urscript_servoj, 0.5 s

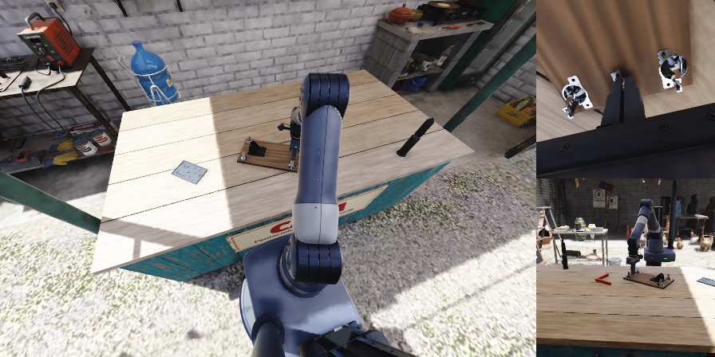R joints 21 55 73 0 52 100, 556 -186 793, 0 0 -100, 86 -51 0, 2. Torso joints 455. Base. Camera 10 131 1469, 54 -18 -82, -31 -95 0
servoj([0.3587, 0.9535, 1.2722, -0.0044, 0.9114, 1.7520])
rq_move(251)
set_torso([0.455])
set_base([0.000, 0.000, 0.0000])

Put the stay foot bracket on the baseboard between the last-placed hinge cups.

servoj([0.3579, 0.9643, 1.2691, -0.0044, 0.9041, 1.7527])
rq_move(254)
set_base([0.000, 0.000, -0.0002])
